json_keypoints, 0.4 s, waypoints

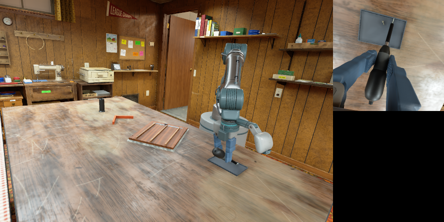R 548 354 837, -16 2 -99, 7 100 0, 30. Base. Camera 1193 682 1213, -64 -71 -28, -75 66 7
{"arm": {"points": [566.9, 352.1, 955.4, 546.0, 329.0, 836.8, 549.6, 379.0, 837.0]}, "base": [0.0, 0.0, 0.000]}

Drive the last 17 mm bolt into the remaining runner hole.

{"arm": {"points": [566.5, 353.1, 952.3, 545.8, 334.3, 833.8, 548.9, 375.5, 834.0]}, "base": [0.0, 0.6, 0.000]}
